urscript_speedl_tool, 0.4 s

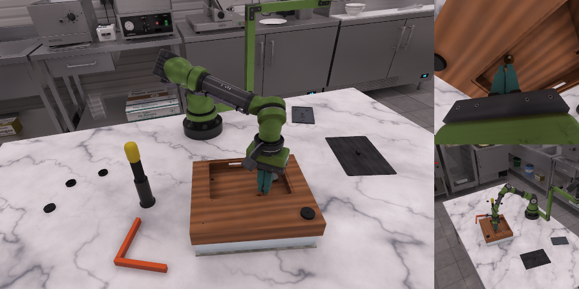R 100 492 490, -2 100 -2, -89 -1 46, 6. Camera 592, -3 58 81, 100 5 0

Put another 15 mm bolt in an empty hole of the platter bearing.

speedl(in_tool([0.001, 0.001, 0.010, -0.09, 0.04, 0.00]), a=5)
rq_move(245)
